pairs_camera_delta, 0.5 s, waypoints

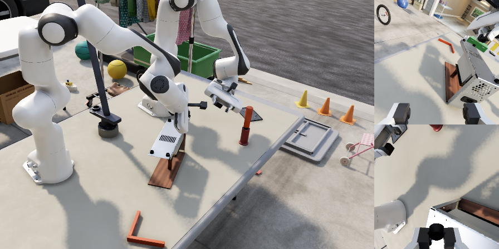R 2 -41 1498, 35 36 86, -2 92 -38, 14. L 163 -87 1695, -27 64 -72, -86 -50 -13, 56. Camera 1012, 6 -85 -53

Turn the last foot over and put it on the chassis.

R: position x=-10 y=-11 z=+49 rotation rx=-23.8 ry=-10.8 rz=+14.1 grip=-14 | L: position x=+120 y=+23 z=+88 rotation rx=-2.2 ry=+2.7 rz=-26.7
